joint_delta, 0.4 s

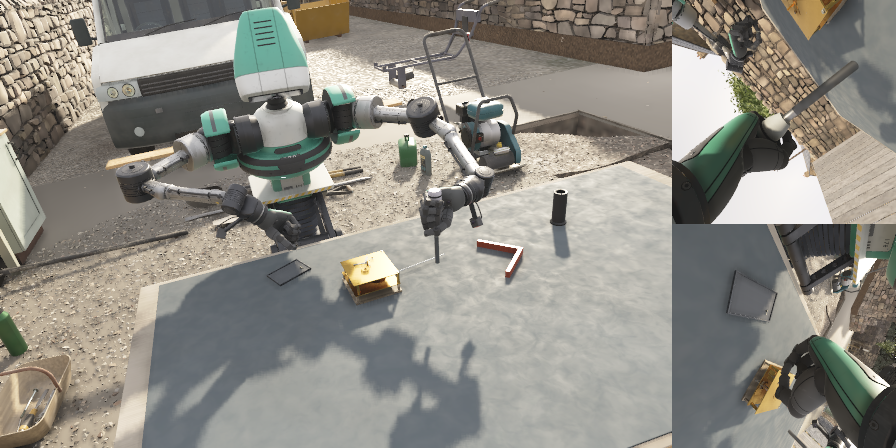R joints 96 56 -93 112 116 -56 -133, 475 -66 894, 55 51 -66, -83 40 -39, 0, tips 18 41 106, 19 53 107, 6 45 63, -11 43 56, -22 42 51. L joints 105 43 -120 51 26 64 -21, 724 224 1003, 86 -50 -2, 50 86 6, 0, tips 35 -65 102, 20 -38 68, 6 -37 68, -9 -32 64, -22 -31 61. Torso joints 201. Base. Camera 1609 -162 1563, -87 16 -47, 26 96 -14

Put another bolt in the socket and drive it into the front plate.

R427542525518511670505500t501505498i500497498m500500500r500500500l501500500 L523503507578479470507500t499496498i500494488m499493489r498490491l499489487 B500500500
